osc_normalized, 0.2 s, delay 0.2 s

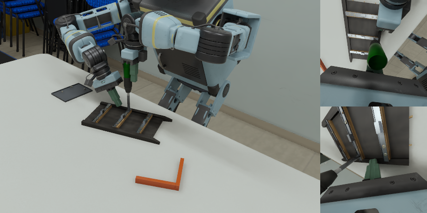R 407 -41 790, -16 50 -85, 27 -81 -52, 0. L 401 31 925, 1 4 -100, -97 -25 -2, 0. Base. Camera 1243 784 1461, -70 -51 -50, -63 77 8

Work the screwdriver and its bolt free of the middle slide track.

[0.000, 0.000, 0.000, 0.000, 0.000, 0.000, 1.00, 0.000, 0.000, 0.000, 0.000, 0.000, 0.000, 1.00, 0.000, 0.000, 0.000]
